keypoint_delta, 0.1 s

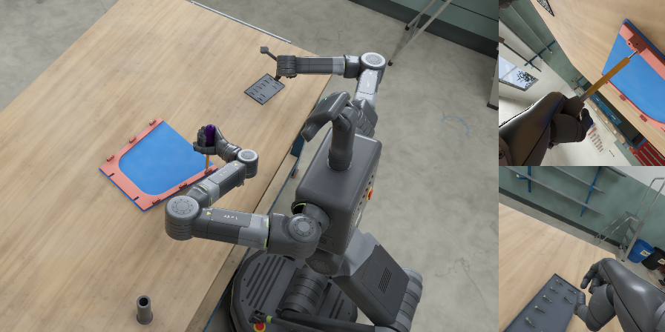R 306 1562 1585, -18 97 15, 53 -3 85, 0, tips 17 36 106, 18 58 108, 7 43 74, -10 40 66, -21 39 60. L -19 1456 1147, -99 11 8, -10 -20 -97, 0, tips 35 -62 103, 20 -35 71, 6 -34 71, -9 -29 68, -21 -28 66. Base. Camera 1631, 10 80 59, 99 -12 0

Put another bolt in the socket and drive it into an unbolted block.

R500500500t500500500i500500500m500500500r500500500l500500500 L501499500501502500501502500t499497499i501492486m500490484r498487482l499489482 B500500500
